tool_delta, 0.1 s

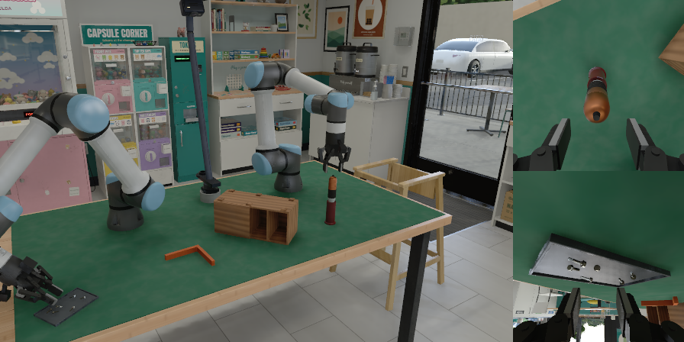R -591 709 990, 75 66 7, -10 1 99, 36. L 314 508 1564, 0 100 -1, -98 0 -19, 55. Camera 758, 0 32 95, 100 0 0

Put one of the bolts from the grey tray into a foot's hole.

R505500505500498500500 L500500500
